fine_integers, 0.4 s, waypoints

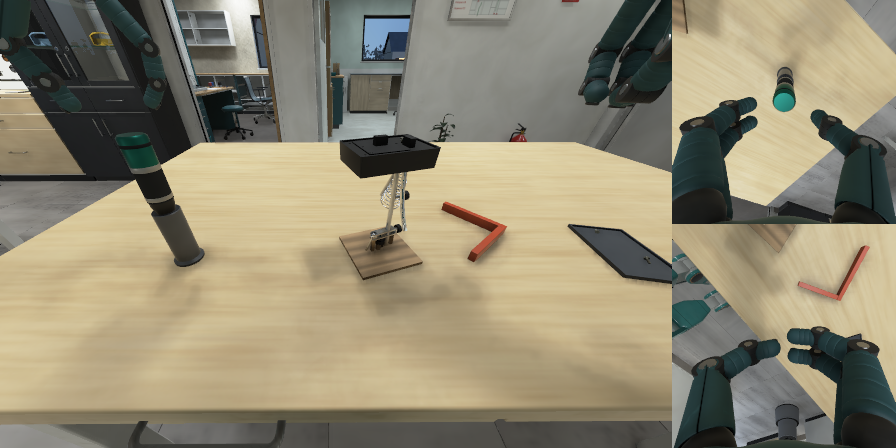R 427 -253 253, -1 -1 -100, 87 -50 0, 6, tips 0 -12 129, 12 11 131, -12 11 131. L 496 263 256, 0 0 -100, -51 86 0, 60, tips 0 39 145, 12 -37 147, -12 -38 147. Base. Head 0 35. Camera 196 0 283, 82 0 -57, 0 -100 0
42681,-25338,25316,27167,15652,-178,622,0,-1221,12944,1151,1125,13083,-1151,1096,13067,49620,26331,25628,-8284,30268,42,5965,0,3897,14548,1151,-3746,14669,-1151,-3811,14651,0,0,0,11,6126

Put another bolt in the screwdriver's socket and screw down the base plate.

42670,-25367,25323,27166,15655,-182,678,0,-1163,12923,1151,1072,13082,-1152,1107,13061,49649,26350,20467,-8291,30283,37,3205,0,3386,14565,1151,-3328,14692,-1152,-3324,14671,-21,51,0,9,6121
